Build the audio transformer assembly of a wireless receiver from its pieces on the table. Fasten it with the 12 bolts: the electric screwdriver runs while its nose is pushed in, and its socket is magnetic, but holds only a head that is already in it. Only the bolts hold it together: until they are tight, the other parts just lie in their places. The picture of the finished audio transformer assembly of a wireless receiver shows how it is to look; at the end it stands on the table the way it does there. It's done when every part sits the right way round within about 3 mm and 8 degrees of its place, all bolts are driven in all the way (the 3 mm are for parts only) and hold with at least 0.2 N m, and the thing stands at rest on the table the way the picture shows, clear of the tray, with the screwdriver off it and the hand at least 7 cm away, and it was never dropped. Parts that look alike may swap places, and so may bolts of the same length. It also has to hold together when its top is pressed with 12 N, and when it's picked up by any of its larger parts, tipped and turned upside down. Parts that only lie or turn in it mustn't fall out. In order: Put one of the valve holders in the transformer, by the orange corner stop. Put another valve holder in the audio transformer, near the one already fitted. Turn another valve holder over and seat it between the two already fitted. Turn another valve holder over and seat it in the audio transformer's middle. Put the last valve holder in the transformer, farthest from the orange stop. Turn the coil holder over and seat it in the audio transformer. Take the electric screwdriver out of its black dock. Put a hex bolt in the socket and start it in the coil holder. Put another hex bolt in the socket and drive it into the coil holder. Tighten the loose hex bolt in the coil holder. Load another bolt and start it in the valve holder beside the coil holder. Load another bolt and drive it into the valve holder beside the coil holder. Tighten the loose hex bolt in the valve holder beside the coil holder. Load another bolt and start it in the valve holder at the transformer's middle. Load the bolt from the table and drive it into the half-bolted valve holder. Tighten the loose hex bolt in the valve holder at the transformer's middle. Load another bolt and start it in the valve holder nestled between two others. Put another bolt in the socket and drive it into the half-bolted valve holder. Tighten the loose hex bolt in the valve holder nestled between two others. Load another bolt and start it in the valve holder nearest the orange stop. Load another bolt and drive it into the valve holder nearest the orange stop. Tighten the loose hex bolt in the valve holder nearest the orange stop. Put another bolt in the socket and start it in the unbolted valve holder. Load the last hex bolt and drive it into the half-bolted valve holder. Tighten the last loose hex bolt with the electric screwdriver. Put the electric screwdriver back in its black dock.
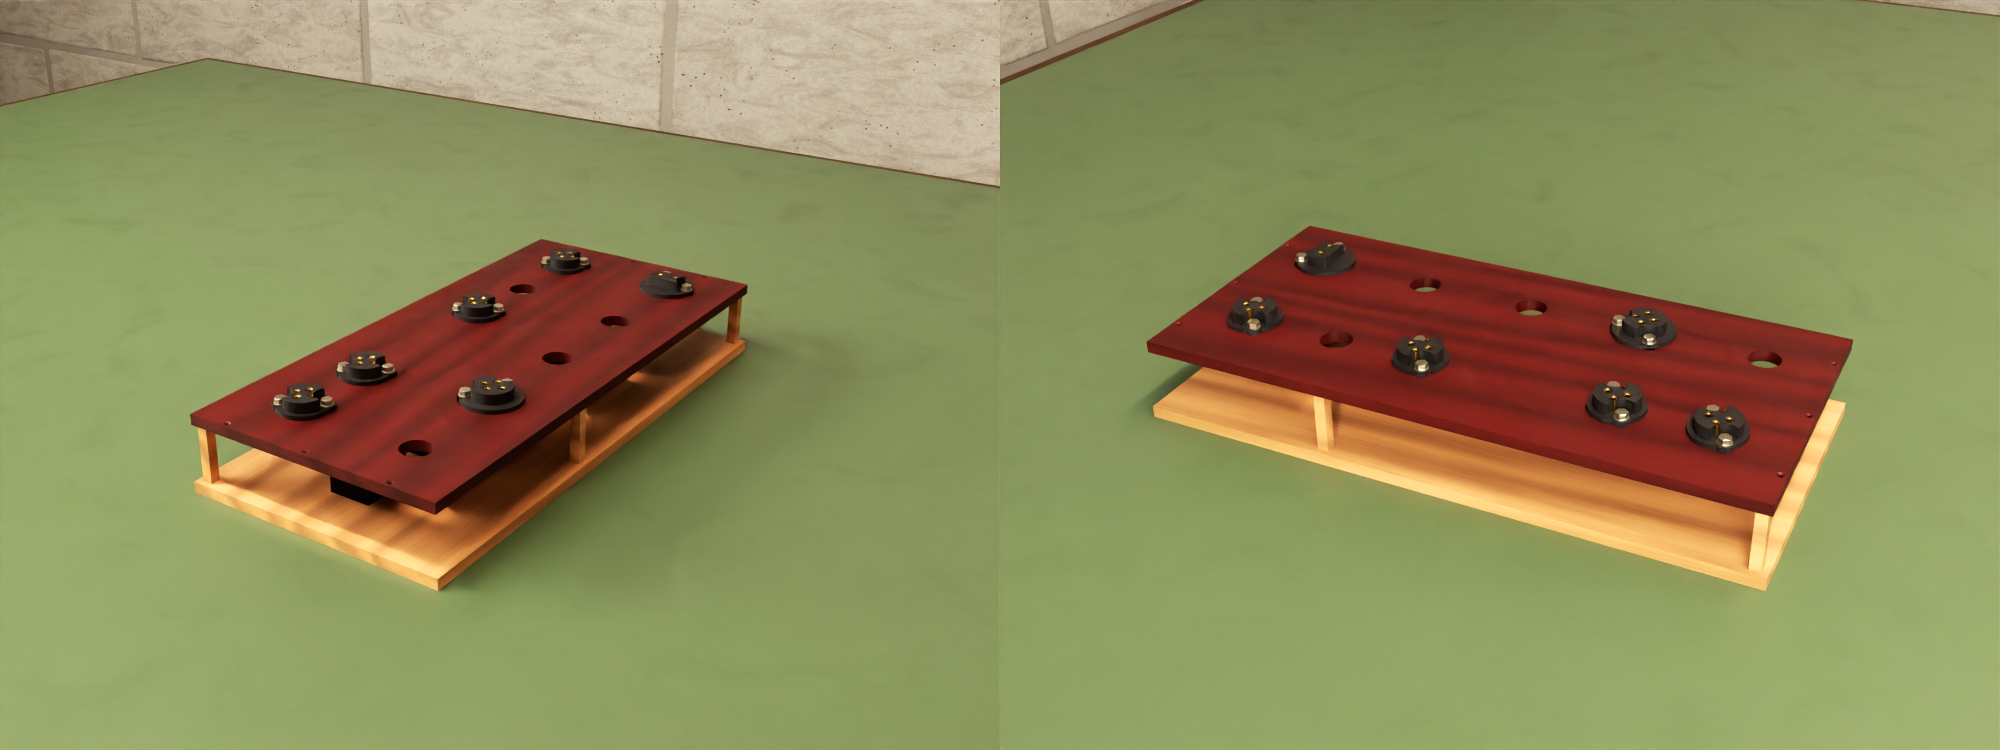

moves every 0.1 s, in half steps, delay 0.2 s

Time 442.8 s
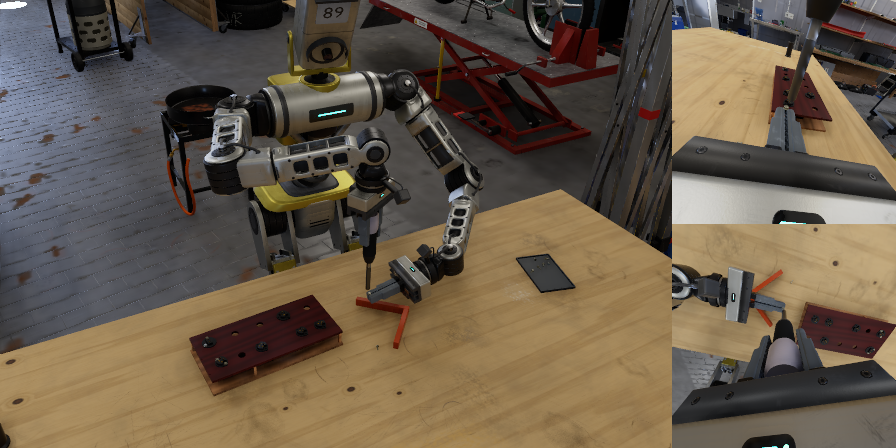C534 R515695530501600500442500418034e444653529 L516735530411519458458499591002e583710621

hold
hold
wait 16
L498496501
L496494502
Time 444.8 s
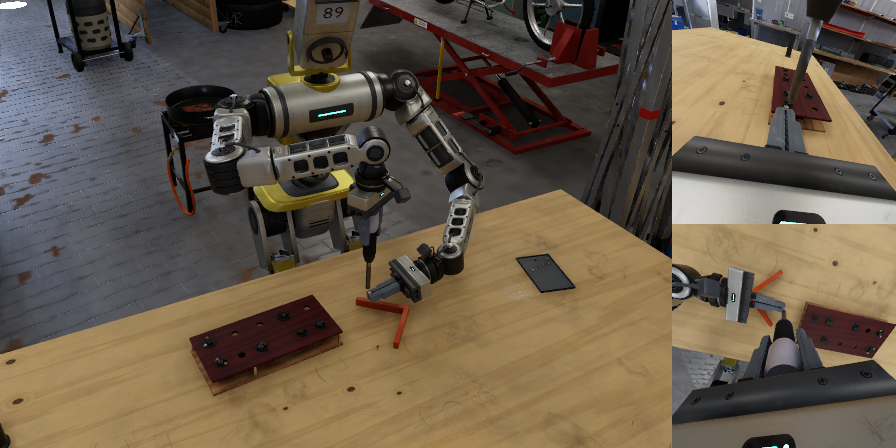C534 R515695530501600500443500418034e444652529 L516735530411519459458499591002e583710621

L495490503
L496486504
L499484503
L500484500
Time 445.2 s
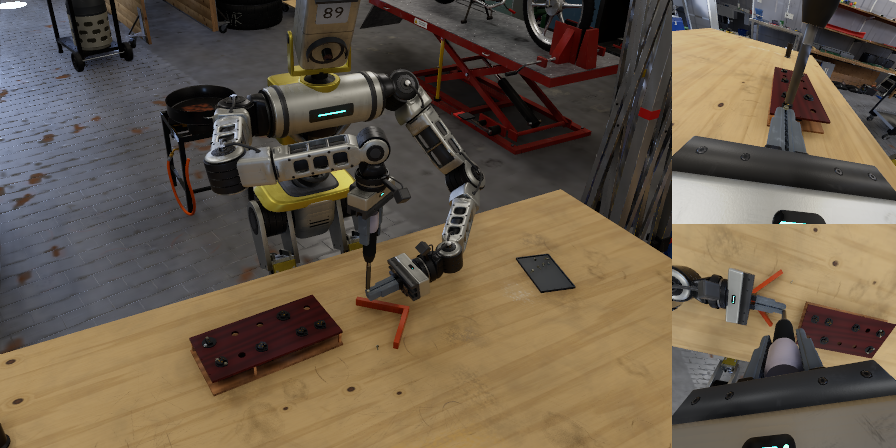C534 R515695530501600500443500418034e444652529 L515733530411519458458499591002e584710621

L500486500
L499484498
L499484498
hold
